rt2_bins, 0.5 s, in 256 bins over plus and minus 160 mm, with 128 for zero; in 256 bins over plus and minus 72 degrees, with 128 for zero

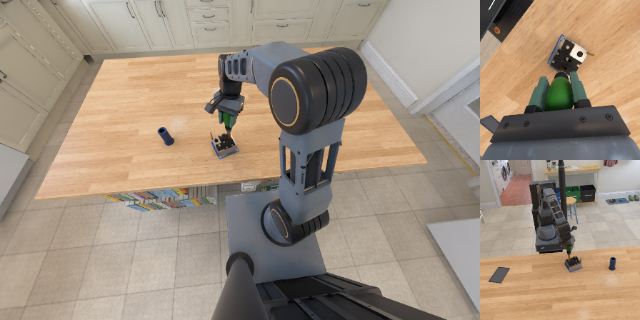R 431 160 177, -23 14 -96, 51 86 1, 34. Base. Camera 3 159 654, 47 -5 -88, -11 -99 0

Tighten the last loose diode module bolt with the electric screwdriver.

0 128 128 127 128 128 128 255 128 128 128
